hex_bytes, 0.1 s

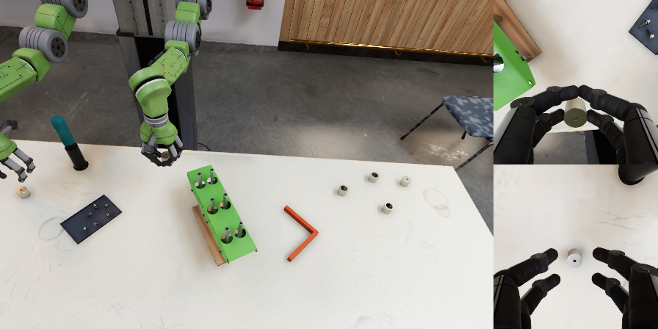R -647 738 579, 0 100 1, 98 0 -18, 42, tips 18 -29 147, 18 29 147, -18 29 147, -18 -29 147. L -199 673 598, -1 100 -1, -99 -1 13, 0, tips 18 9 142, 18 -4 140, -18 -20 145, -18 20 145. Base. Camera 1591, 5 75 66, 100 -7 0

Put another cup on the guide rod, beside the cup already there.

8007F3883801808806AB280080080080080080080080080080080080087371E7618077FF83DFFF800800800800800800800800800800800800800800800
